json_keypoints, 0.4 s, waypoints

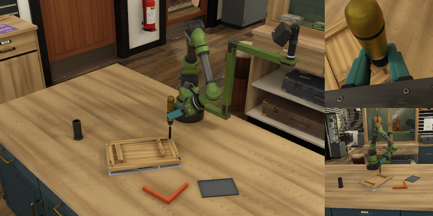R 263 130 173, 41 -72 -56, -87 -50 0, 31. Camera 1329 1145 1051, -61 -61 -50, -71 70 0
{"arm": {"points": [213.8, 215.9, 240.2, 285.4, 142.7, 172.6, 241.1, 117.2, 172.6]}}

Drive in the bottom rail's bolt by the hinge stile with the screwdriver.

{"arm": {"points": [212.9, 215.2, 237.2, 272.0, 135.2, 169.2, 254.5, 124.9, 169.2]}}
